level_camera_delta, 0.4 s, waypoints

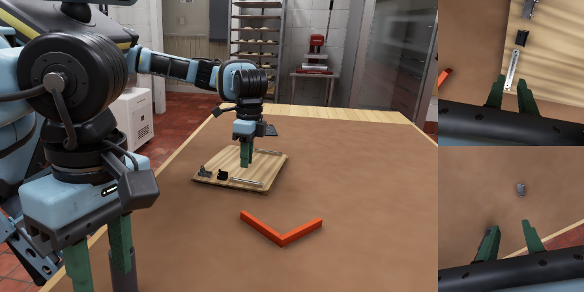R -118 249 278, 0 100 0, -53 0 -85, 39. L 80 342 812, 0 100 0, 38 0 93, 23. Base. Camera 426, 1 35 94, 100 -2 0

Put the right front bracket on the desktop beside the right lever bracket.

R500580450499501499500 L500499501501500499500 B500500500
